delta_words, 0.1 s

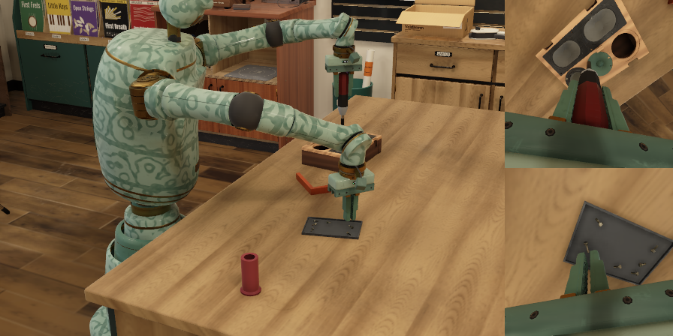R 228 818 1666, -2 100 5, -93 0 -36, 6. L 271 635 2191, 0 100 1, -100 0 -6, 31. Base. Camera 855, -1 38 93, 100 3 0

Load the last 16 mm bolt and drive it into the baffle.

R right 1 down 12 near 2 ccw 1 open 2 L left 1 away 5 close 13
